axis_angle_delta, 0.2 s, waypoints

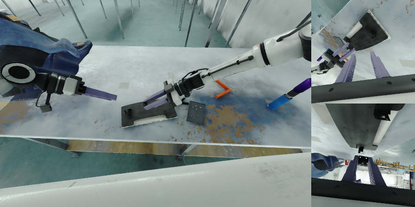R 453 3 101, -3 86 -51, -100 -4 -1, 29. L 463 162 164, 16 -73 -67, 51 64 -57, 44. Base. Head -6 54. Camera 142 -7 531, 59 -6 -81, -10 -99 0

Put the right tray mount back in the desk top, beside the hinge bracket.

right position: 0.3 -0.2 0.2; rotation: 0.31 -0.52 0.80 4.4; gripper: 0.0
left position: -0.4 -1.2 -0.3; rotation: -0.51 0.30 0.81 4.4
base: 0.0 0.0 0.0
